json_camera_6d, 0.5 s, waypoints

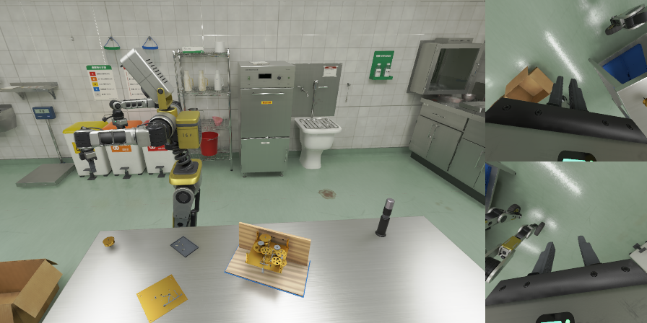R -800 -170 1713, 1 90 44, -80 -26 55, 45. L -851 46 1463, 1 90 44, 70 30 -65, 13. Base. Camera 1650, 0 -90 -44
{"right": {"position": [-0.800, -0.170, 1.713], "rotation": [-0.606, 0.356, -0.711, -0.795, -0.262, 0.547], "gripper": 0.045}, "left": {"position": [-0.851, 0.046, 1.463], "rotation": [0.717, -0.314, 0.623, 0.697, 0.305, -0.649], "gripper": 0.013}, "base": [0.000, 0.000, 0.000]}

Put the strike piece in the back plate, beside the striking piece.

{"right": {"position": [-0.810, -0.163, 1.698], "rotation": [-0.573, 0.365, -0.734, -0.819, -0.247, 0.517], "gripper": 0.045}, "left": {"position": [-0.849, 0.054, 1.445], "rotation": [0.717, -0.312, 0.624, 0.697, 0.305, -0.648], "gripper": 0.013}, "base": [0.000, 0.000, 0.066]}
